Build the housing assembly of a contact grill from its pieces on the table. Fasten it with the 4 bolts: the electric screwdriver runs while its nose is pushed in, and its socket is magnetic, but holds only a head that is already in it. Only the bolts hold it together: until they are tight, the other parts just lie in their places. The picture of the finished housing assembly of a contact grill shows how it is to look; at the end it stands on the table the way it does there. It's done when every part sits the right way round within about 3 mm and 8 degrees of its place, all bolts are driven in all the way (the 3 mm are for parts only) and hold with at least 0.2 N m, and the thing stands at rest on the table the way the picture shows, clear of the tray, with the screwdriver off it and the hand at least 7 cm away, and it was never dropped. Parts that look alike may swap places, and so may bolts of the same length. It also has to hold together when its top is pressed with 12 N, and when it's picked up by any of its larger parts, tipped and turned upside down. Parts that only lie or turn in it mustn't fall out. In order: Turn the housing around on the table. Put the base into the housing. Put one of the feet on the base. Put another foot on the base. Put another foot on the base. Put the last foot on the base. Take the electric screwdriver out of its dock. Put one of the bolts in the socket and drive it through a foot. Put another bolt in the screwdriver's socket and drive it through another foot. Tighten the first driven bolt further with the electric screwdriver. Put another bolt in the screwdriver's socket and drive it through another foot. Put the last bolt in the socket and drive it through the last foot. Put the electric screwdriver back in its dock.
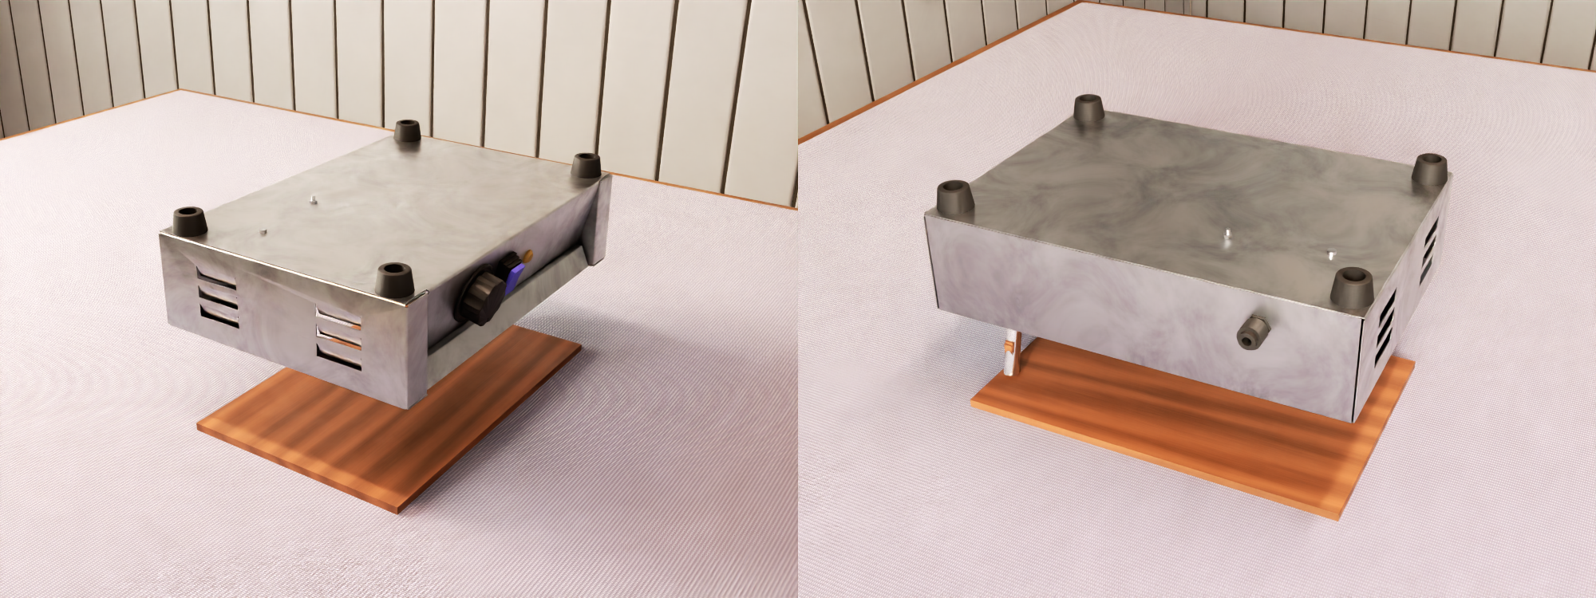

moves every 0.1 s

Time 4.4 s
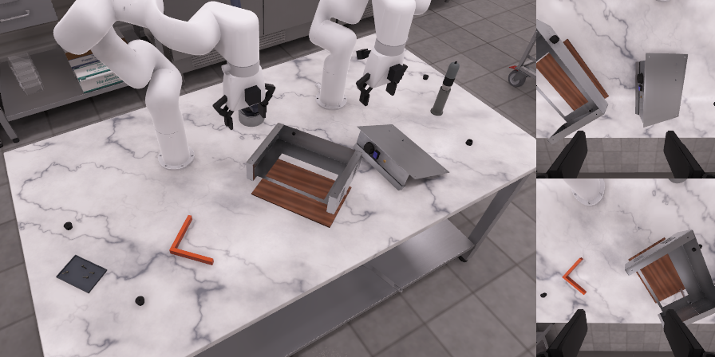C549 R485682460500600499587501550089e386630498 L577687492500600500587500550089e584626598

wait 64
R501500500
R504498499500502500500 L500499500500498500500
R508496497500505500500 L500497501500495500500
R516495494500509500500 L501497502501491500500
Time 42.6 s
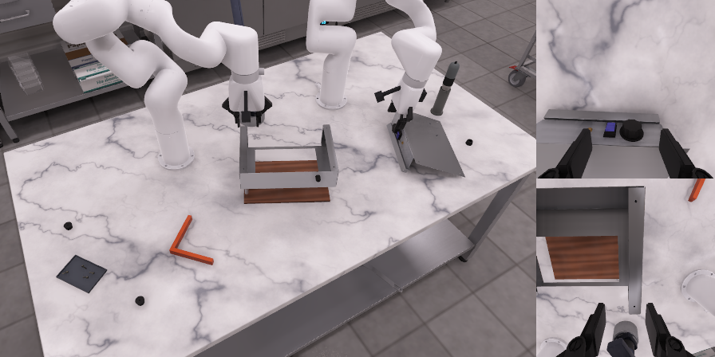C549 R485708490502600498400502498051e380633512 L609738528487599502489497599081e574627610

R533477490497501495500e520488494 L501491502506484499500
R534476490497501495500 L500491503507483499500
R534476488497501495500 L500491504508483500500
R532478488497501495500 L500490504508483500500
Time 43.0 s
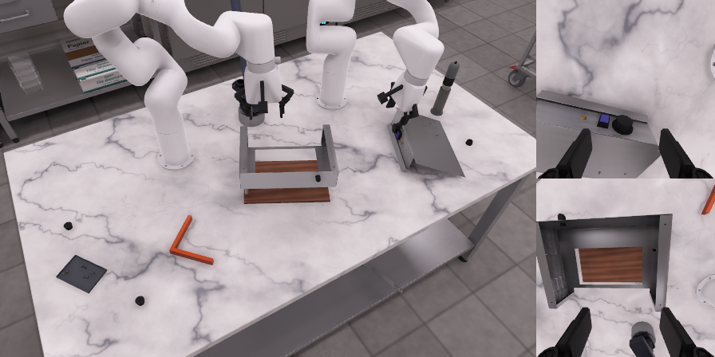C549 R498699486508600494400508499081e389628510 L610734529487599507468489594081e572626609

R528481489497501496500 L500491504507483500500
R520486493498501497500 L500492505507483501500
R513492496498501498500 L500492505507483502460
R506497498 L501492505507483502460
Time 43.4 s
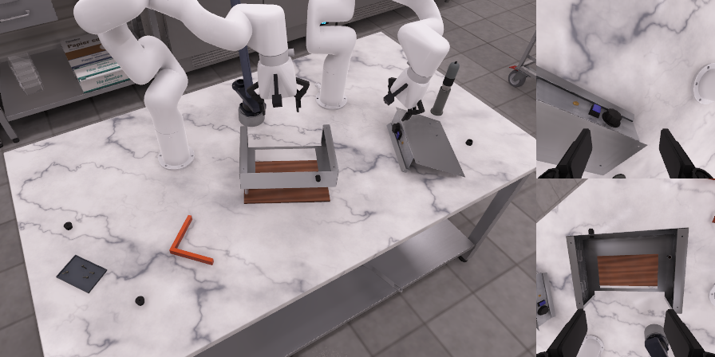C549 R509692482513599490401513500089e396626509 L610730531483597515443478579081e570625606

L501493506507484502460
R501500500500500499500 L501493506507484503500
R500500500 L500494506506483503460
L501495506506483503461
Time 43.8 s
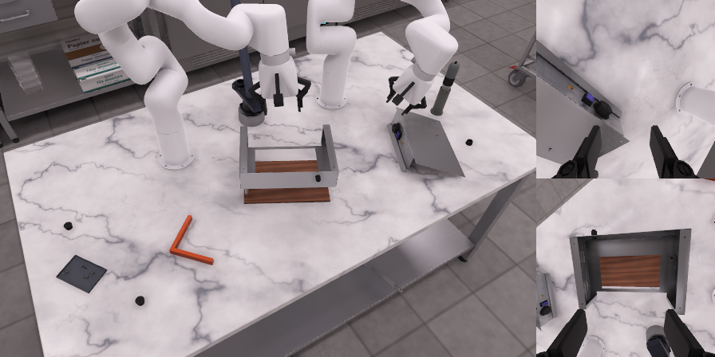C549 R509692482514599490401514500089e396626509 L610727534476595519428470562061e569624603

L501496507506483504500
L501496507506483505500
L502496508505483505500
L501496508505484505500
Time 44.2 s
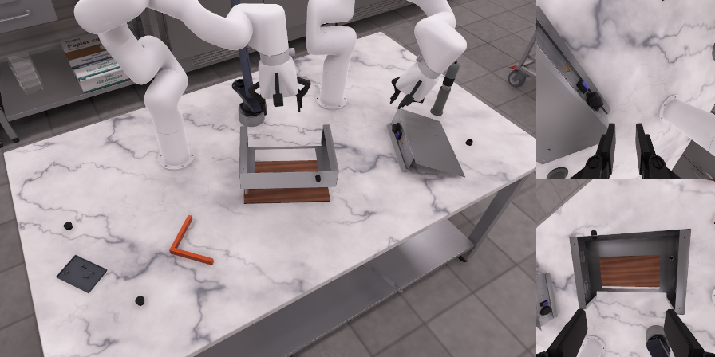C549 R509692482514599490401514500089e396626509 L610725537464592519416460536027e569623599

L501496508505483505500
L500497507504484505500
L501498507504484506500
L502499507504484506500e503500497
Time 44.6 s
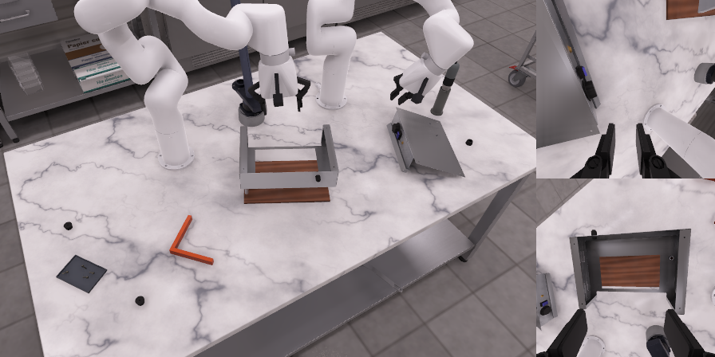C549 R509692482514599490401514500089e396626509 L611724540453587514413452512026e569623597

L501499507503484506500
L501499507502483506500
L500500507502483507500
L501501508502483507500
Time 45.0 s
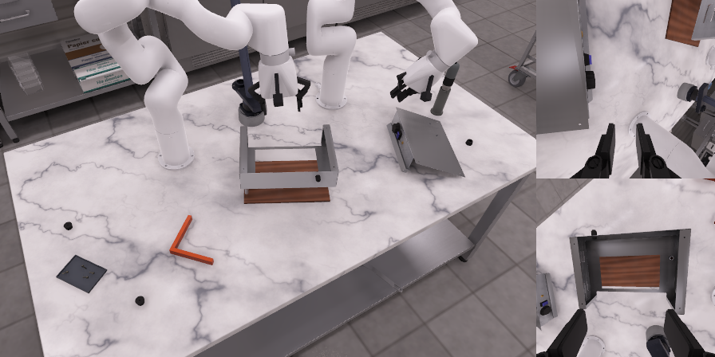C549 R509692482514598490401514500089e396626509 L611723543443582504418444489026e570623597

L501501508502483507500
L501502507501483507500
L500502507501483507500
L501502507500484507500
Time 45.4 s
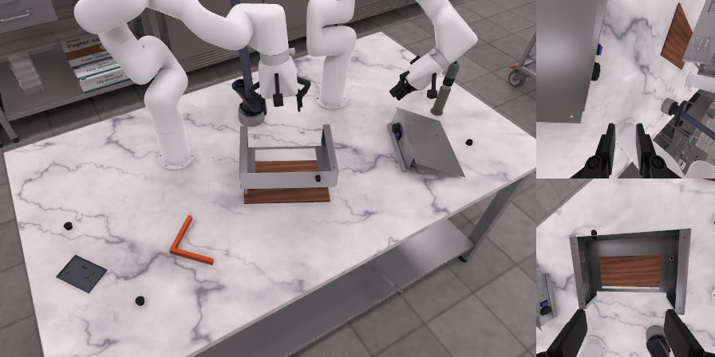C549 R509692482514598490401514500089e396626509 L611724546435576490430436468026e570623596

L502503507500483507500
L501503506499483507500
L501503506499482507500
L501504506499483507500
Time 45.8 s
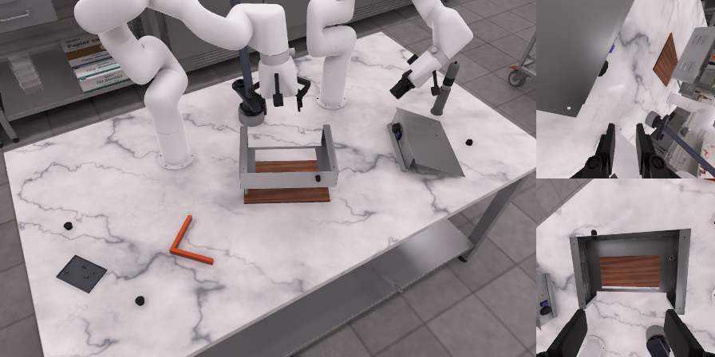C549 R509692482514598490401514500089e396626509 L612725549432568473448429452026e571623596

L501504506498483506500
L501504505497483506500
L502505506497482506500
L501505505497483506500
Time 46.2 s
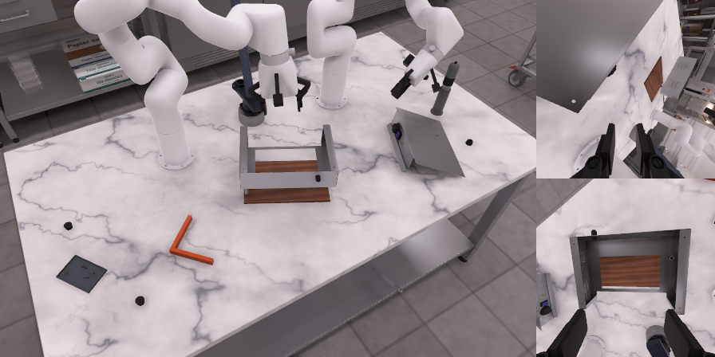C549 R509692482514598490401514500089e396626509 L612727551436561453468424444026e570623597

L502505506496483506500
L502506505496483506500
L502507505496482506500
L502507505495483505500
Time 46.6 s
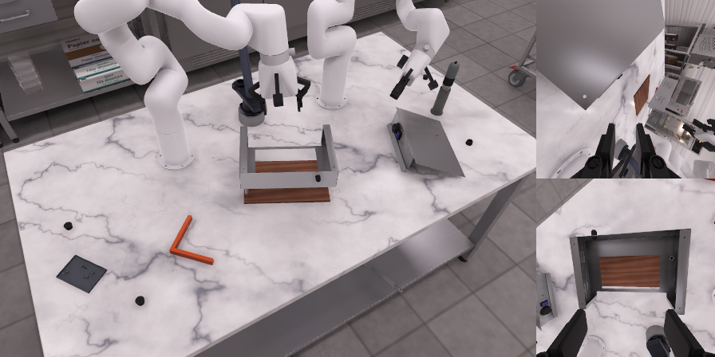C549 R509692482514598490401514500089e396626509 L613730553445552434490418443026e570623597

L502507505495483504500
L502507505495483504500
L502507504494483504500
L501507504494483504500
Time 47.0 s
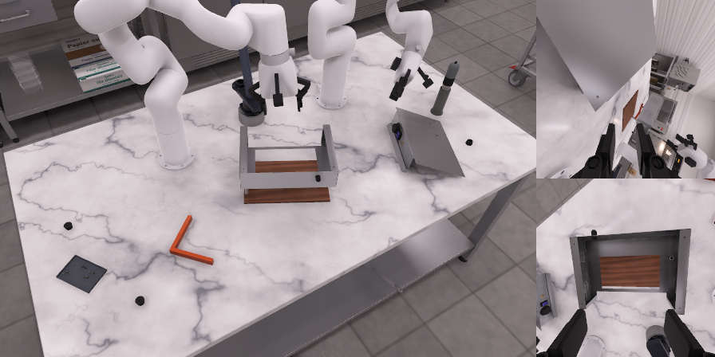C549 R509691482514598490401514500089e396626509 L614732555459545421506414449026e572623594

L502508504494483504500e521502463
L503508504494483503500
L502509502493483503500
L503509504493483502500
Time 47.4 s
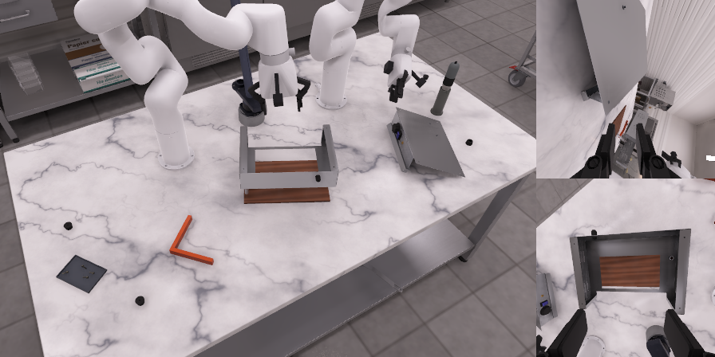C549 R509691482514598490401514500089e396626509 L615736557482534408524411462026e582625580

L502508502493483502500
L502508503493483501500
L501509502493483501500
L501509502493483501500
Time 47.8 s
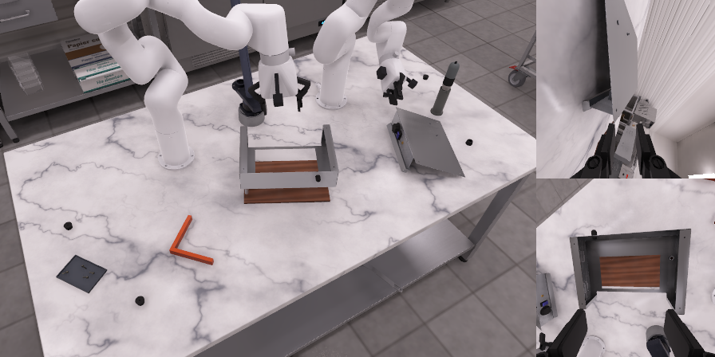C549 R509692482514598490401514500089e396626509 L616739558502525403532408477026e594630577

L501510502493483500500
L501509502493484500500
L501508501494485500500
L502505501496488500500
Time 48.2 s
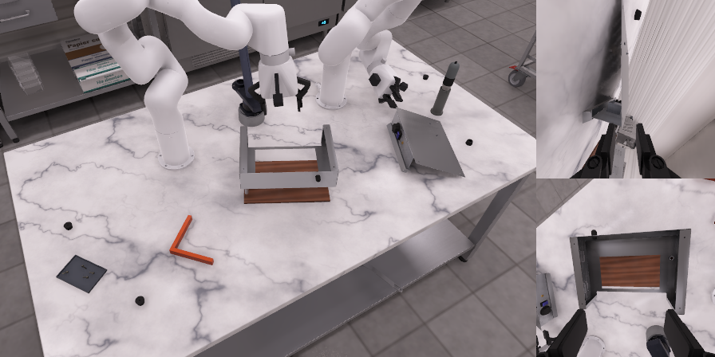C549 R509692482514598490401514500089e396626509 L617744559528515405536407496026e607638578

L501503501497492500500
L501502500498496500500
hold
hold
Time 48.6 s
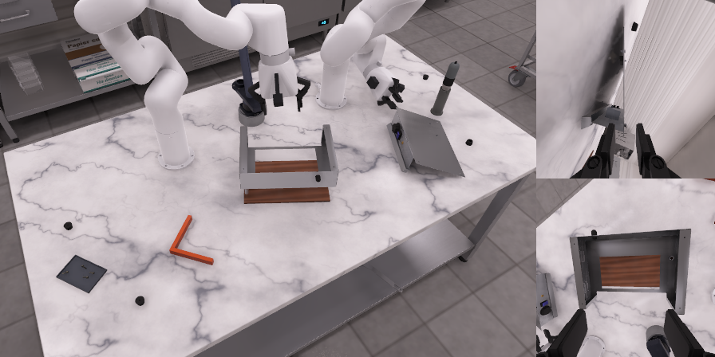C549 R509692482514598490401514500089e396626509 L618745559535512407536407502027e611641580

hold
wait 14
L501501497
L502502493
L504502486
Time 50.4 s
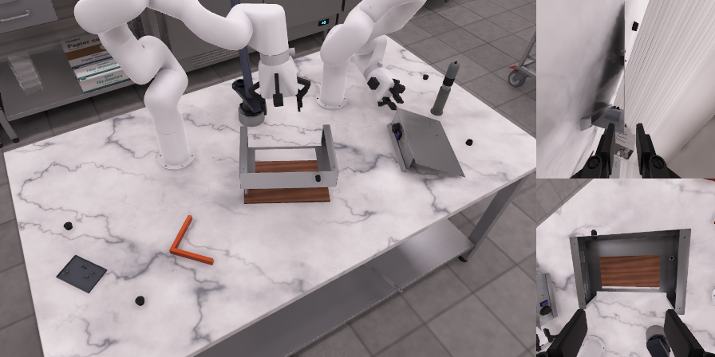C549 R509692482514599490401514500089e396626509 L618745558535512407537407502026e611641579

L507502481e494497488
L509503479
L509504481
L507504484
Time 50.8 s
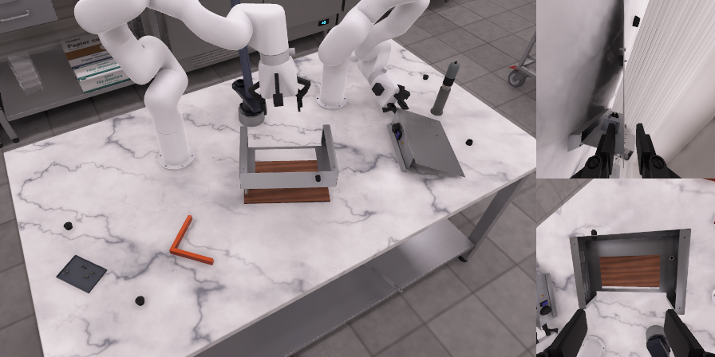C549 R509691482514599490401514500089e396626509 L622746550535512407537407502026e609640575

L504503487
L502501490
L502500493
L501500496
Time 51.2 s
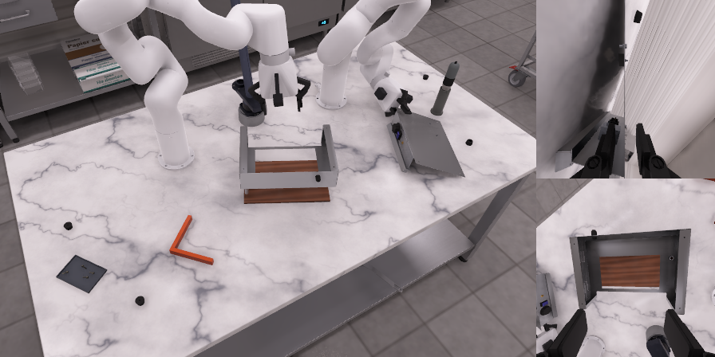C549 R509692482514599490401514500089e396626509 L623747545535512407536407502027e607639573

hold
hold
L501500501500500500474
hold
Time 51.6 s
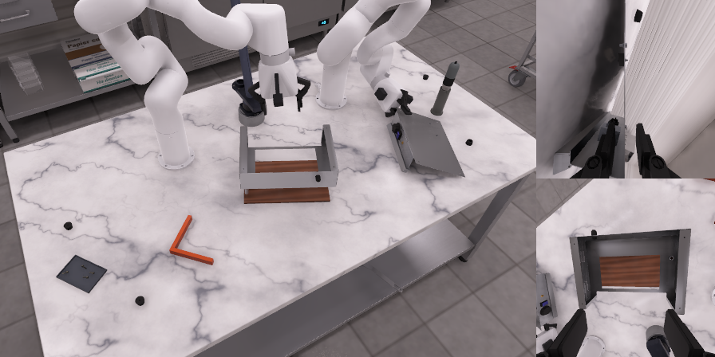C549 R509692482514599490401514500089e396626509 L623747545535512407537407502027e607639572

hold
hold
hold
hold
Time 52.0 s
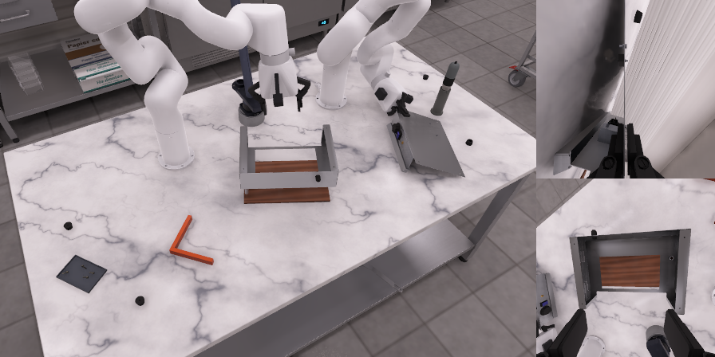C549 R509692482514599490401514500089e396626509 L624747545535512407537407502001e607639572

hold
L500499499
hold
hold
hold
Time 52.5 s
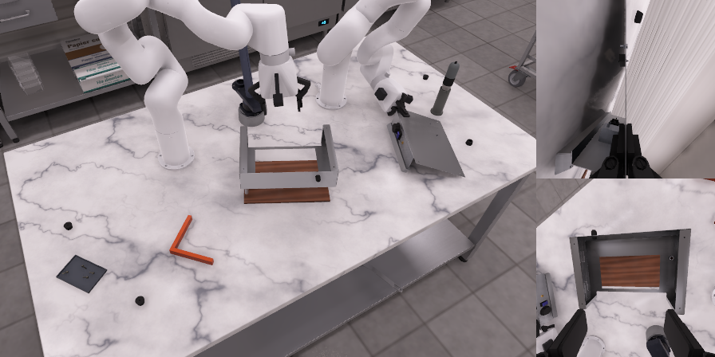C549 R509692482514599490401514500089e396626509 L623747545535512407536407501000e607639572

hold
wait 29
Le498495514
Le495491528
Le492490532
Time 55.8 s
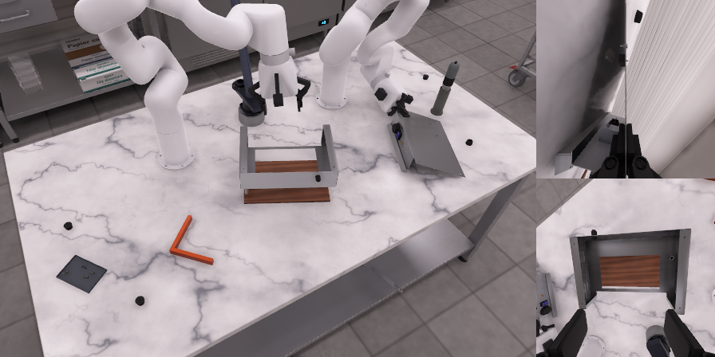C549 R509692482514599490401514500089e396626509 L624747545535512407536407502000e606637578

Le491491531
Le491493529
Le491494527
Le490495525
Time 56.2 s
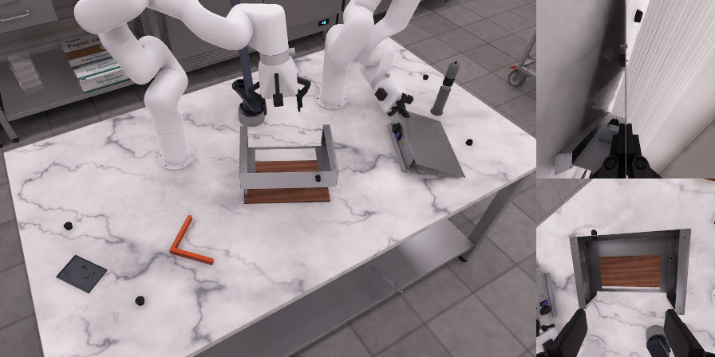C549 R509692482514598490401514500089e396626509 L624747545535512407536407502000e603634590

L499496501500500499500
L499491500500500498500
L497485499500502495500
L496479498497505491500
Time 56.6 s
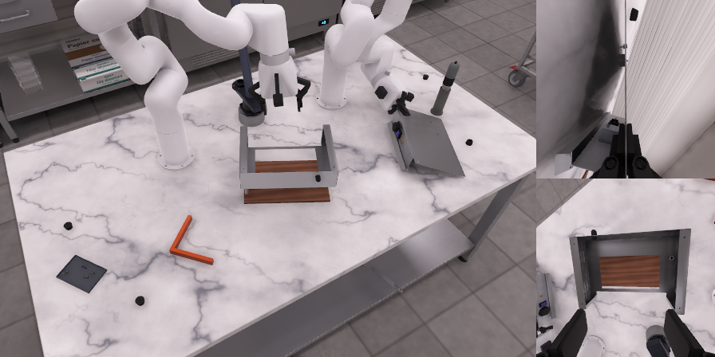C549 R509692482514599490401514500089e396626509 L623745545534513407533406499000e596630593

L494477497496507489500
L493477496496509488500
L492478496496510488500
L491478495496511489500
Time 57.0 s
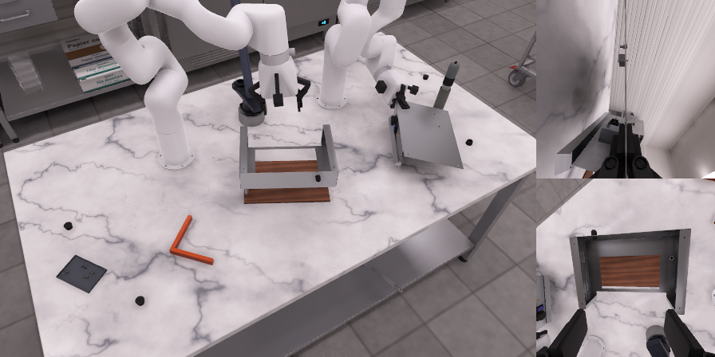C549 R509692482514599490401514500089e396626509 L620735543523506403517401498000e589627593

L492477495496512490500
L491475494495513490500
L490474495495513492500
L488472496496513494500
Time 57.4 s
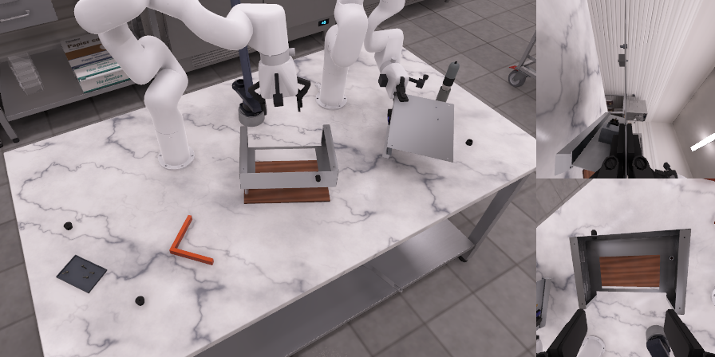C549 R509692482514599490401514500089e396626509 L616726541504501400503400499000e581625592

L486471496497514497500
L486470496497515499500
L484470494497515500500
L482470492498515500500
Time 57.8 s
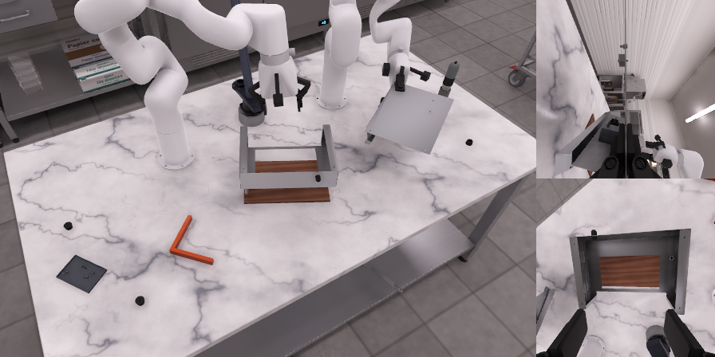C549 R509692482514599490401514500089e396626509 L609713539481501402499400499000e568622590

L478473488498515500500
L477475487497514501500
L472477485497514501500
L470479485498513501500
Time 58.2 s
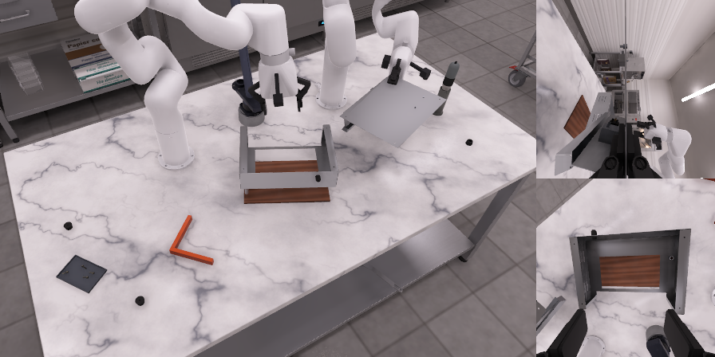C549 R509692482514599490401514500089e396626509 L599703533460501408499400500000e556622589

L467482484498514501500e479502496
L469485485498513501500
L469489485498513501500
L468491486498512501500
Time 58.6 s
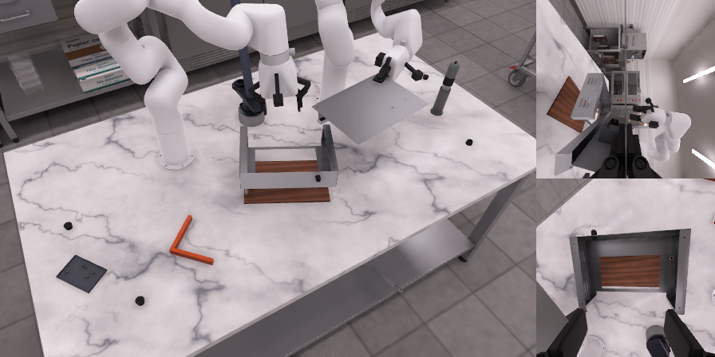C549 R509692482514599490401514500089e396626509 L585697526442502419498400499000e547623588

L465494485498512502500
L465496484498512502500
L464498484498513502500
L462499483499513502500
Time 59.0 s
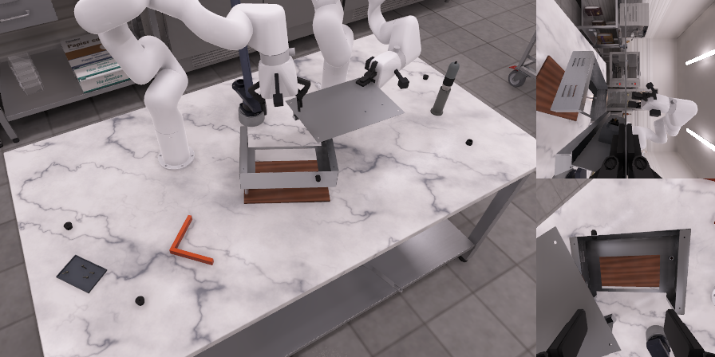C549 R509692482514599490401514500089e396626509 L570695519427501431499400500000e543624590

L464505485499512501500
L464513486499512501500
L468519489499511502500
L472522491499510502500
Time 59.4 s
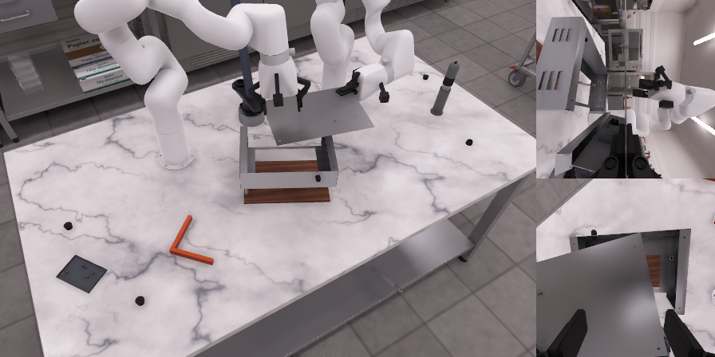C549 R509691482514599490401514500089e396626509 L554701513416501445498400500000e547623589

L474524492499510502500
L474525493499510502500
L478524494499508502500
L481523496500507502500
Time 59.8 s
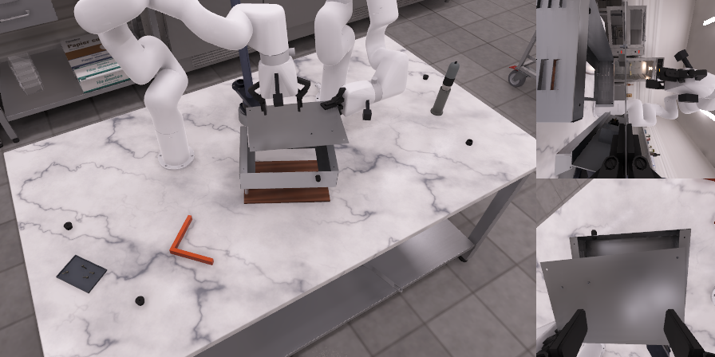C549 R509692482514598490401514500089e396626509 L545710510410501456498400501000e563622581

L487517497500505502500
L492510498500503502500
L497504499499501502500
hold
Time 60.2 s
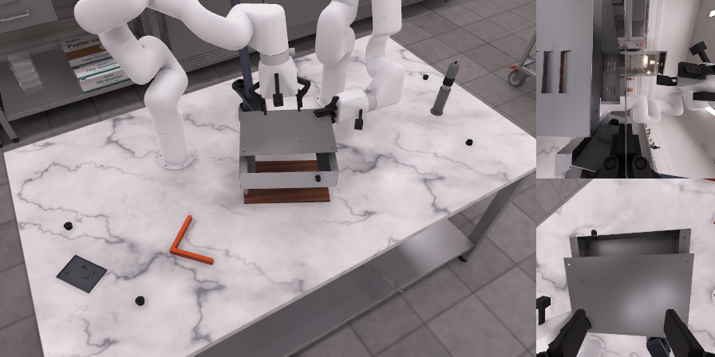C549 R509692482514598490401514500089e396626509 L540717509407502462498400500000e570623575

L500499500500500503500
L500498500500500504500
hold
hold
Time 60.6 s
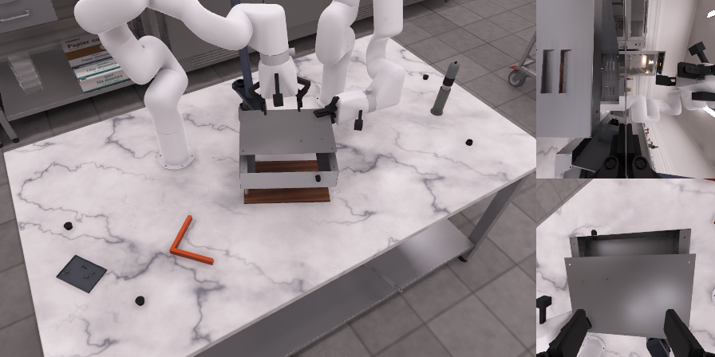C549 R509692482514599490401514500089e396626509 L539717509407500463500400500000e571623575

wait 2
L500499500
hold
L500498500500500503500
L500498500
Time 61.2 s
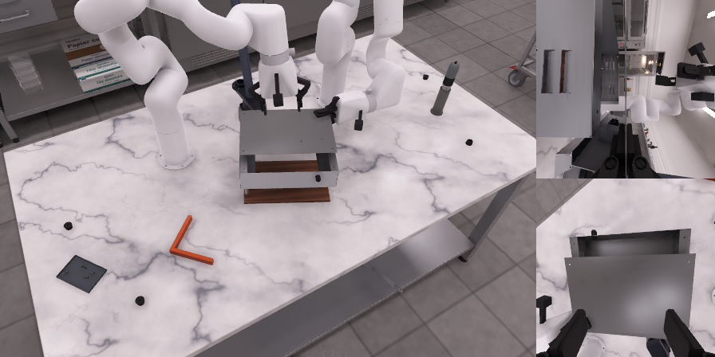C549 R509692482514599490401514500089e396626509 L540717509407500463500400500000e571623574

hold
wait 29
L500500499
L500501499
L500502499
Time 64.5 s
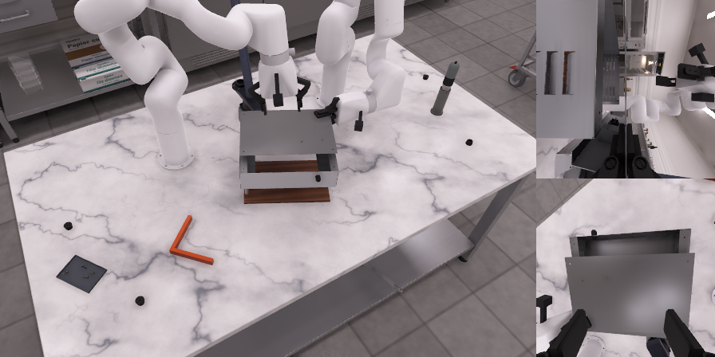C549 R509692482514599490401514500089e396626509 L540718508407500462500400500000e572624574

L500503499499500503500
L500503498
L500503498
L500502498499501502500
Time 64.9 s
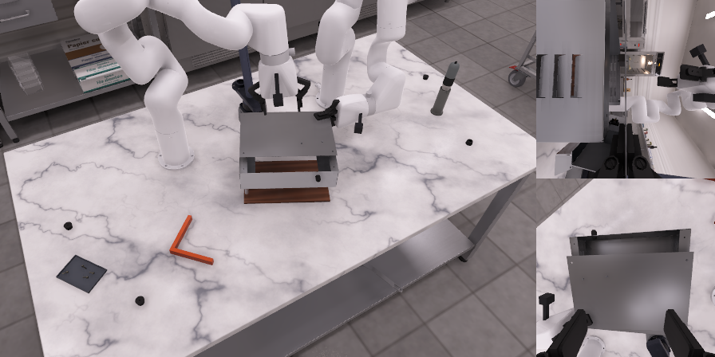C549 R509692482514598490401514500089e396626509 L540720508407499462501400500000e576625572

L500503499
L500503500
L500502500499500503500
L500502499
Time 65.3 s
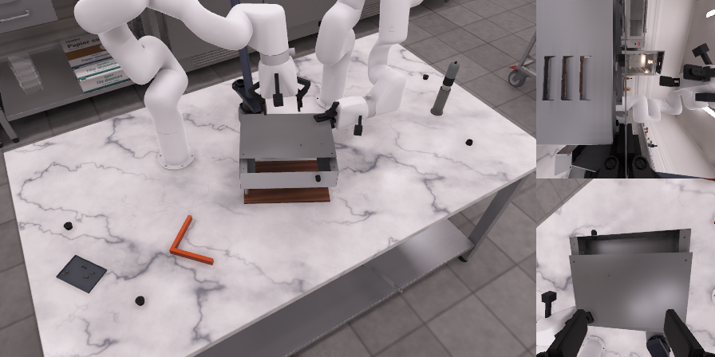C549 R509692482514598490401514500089e396626509 L540721508407498463501400501000e578626570

L499502499
L499502500
L499502500
L500501500
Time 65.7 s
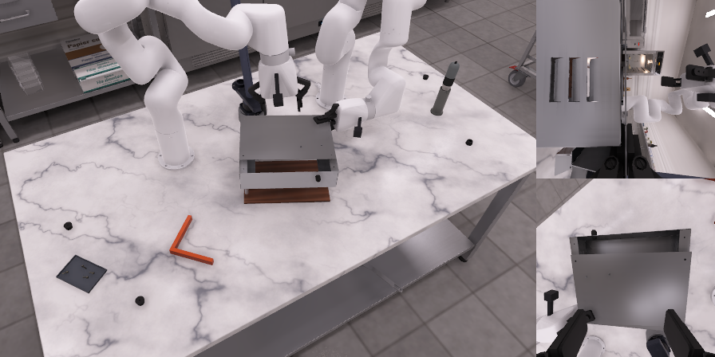C549 R509692482514598490401514500089e396626509 L540723507407498463501400501000e580626569

L500500500
L500500500
L500501500
L501501500
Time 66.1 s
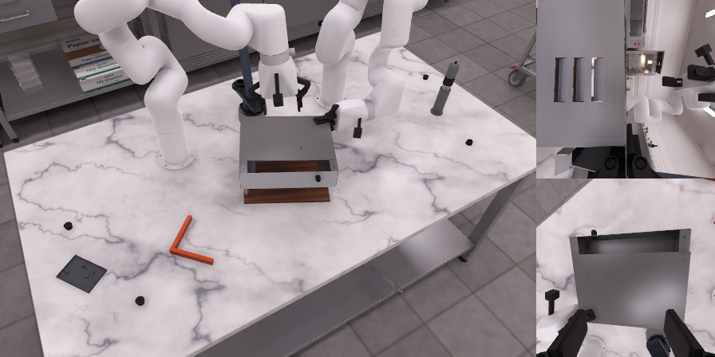C549 R509692482514599490401514500089e396626509 L540724507407498463502400501000e581627568

L500499500
hold
hold
hold
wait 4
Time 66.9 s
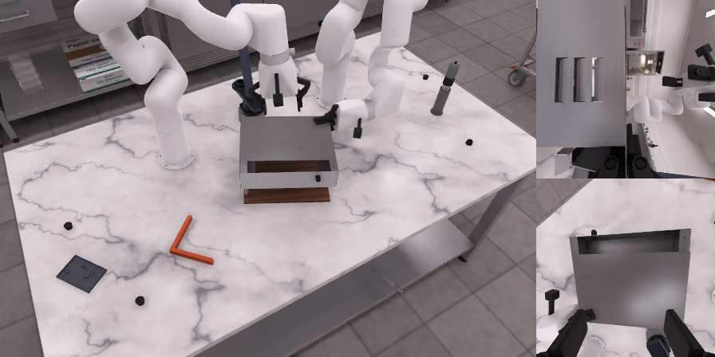C549 R509692482514599490401514500089e396626509 L540724507407498463501400501000e581627568

L501500500500500500520
hold
hold
hold
